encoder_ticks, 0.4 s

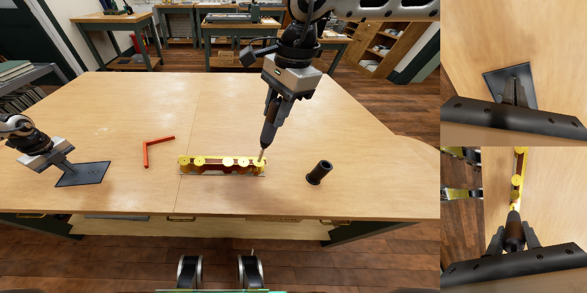R joints 119 36 -106 105 -67 87 -43, 414 -131 253, 1 0 -100, 95 31 0, 37. L joints 97 72 -126 72 -78 63 64, 412 540 15, 0 0 -100, 93 -37 0, 2. Torso joints 359. Base. Head 0 48. Camera 119 0 470, 67 0 -74, 0 -100 0
3404,2463,847,3241,1284,3034,1554,37,3152,2870,609,2865,1164,2759,2778,2,359,0,0,2048,2047,2594

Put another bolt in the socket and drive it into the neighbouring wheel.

3423,2455,866,3220,1308,3064,1549,27,3209,2905,632,2907,1142,2830,2759,0,359,0,0,2048,2048,2594
